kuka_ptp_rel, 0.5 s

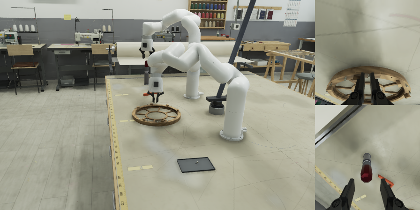R joints -20 3 -35 110 2 68 69, 347 -723 254, 0 0 -100, -83 56 0, 55. L joints 38 54 38 74 -41 82 -18, 383 -165 55, 7 33 -94, -99 17 -2, 12. Camera 728 1462 645, -20 -91 -35, -98 21 2

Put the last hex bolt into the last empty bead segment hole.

L: PTP_REL {A1 -16.91, A2 -13.37, A3 2.44, A4 20.05, A5 6.53, A6 -12.11, A7 4.32}
